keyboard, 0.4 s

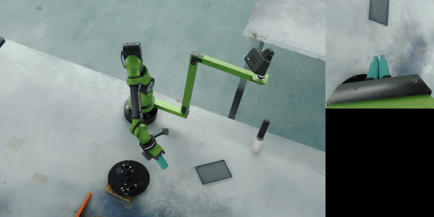R 136 1518 1011, 54 81 -23, 48 -52 -70, 6. Camera 2383, 6 75 66, 100 -9 0

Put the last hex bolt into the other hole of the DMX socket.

> a85 i11 e18 l18 x1
